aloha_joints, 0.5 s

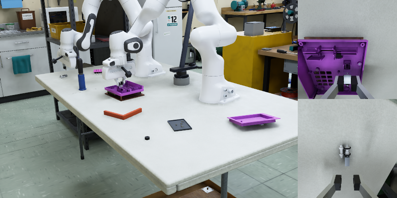R joints -45 28 10 128 -41 18 -191, 534 -666 68, 8 -21 -97, 21 -95 23, 22. L joints 95 31 -49 133 44 34 -73, 431 14 83, 0 0 -100, 100 9 0, 13. Camera 1185 1633 555, -48 -82 -31, -86 51 -4
[1.667, 0.542, -0.848, 2.317, 0.772, 0.590, -1.268, 0.16, -0.785, 0.486, 0.173, 2.227, -0.722, 0.313, -3.332, 0.28]

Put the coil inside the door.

[1.664, 0.544, -0.844, 2.316, 0.775, 0.588, -1.270, 0.00, -0.779, 0.493, 0.166, 2.224, -0.729, 0.309, -3.324, 0.28]
